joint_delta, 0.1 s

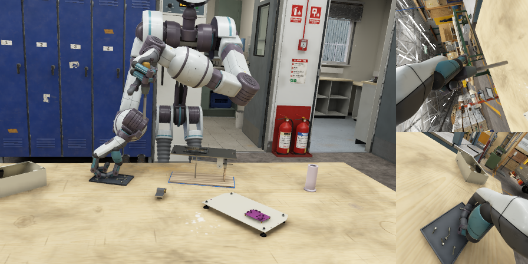R joints 24 13 -4 103 -24 -100 83, 621 -385 1, 12 1 -99, 11 -99 0, 0, tips 24 49 133, 28 67 135, 9 54 93. L joints 79 1 -67 95 -7 -83 -8, 789 -210 400, 77 49 -40, -55 83 -5, 0, tips 85 -118 98, 31 -41 86, 8 -44 69. Torso joints 518. Base. Camera 1966 -312 532, -95 20 -24, 19 98 6

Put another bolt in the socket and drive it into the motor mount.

R500500500499500501500500t501503498i501496498m500499496 L500499502500502499500500t499500501i500499494m500495499 B500500500
